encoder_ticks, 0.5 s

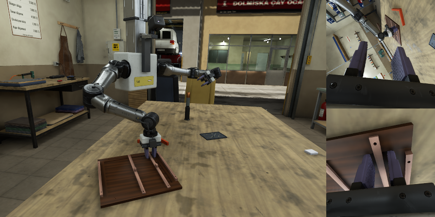R joints 59 56 -78 82 74 -74 57, 538 -411 783, 0 0 -100, 50 86 0, 25. L joints 63 72 -61 105 150 -79 -22, 421 288 1081, -27 -89 -37, 61 14 -78, 44. Torso joints 308. Base. Camera 1114 -1027 1235, -61 75 -25, 77 63 2
2722,2680,1163,2986,2893,1201,2700,25,2767,2867,1358,3244,3753,1147,1797,44,308,0,0,2048

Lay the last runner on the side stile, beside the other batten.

2733,2701,1172,3033,2897,1175,2723,25,2767,2867,1358,3245,3753,1147,1797,44,308,0,0,2048
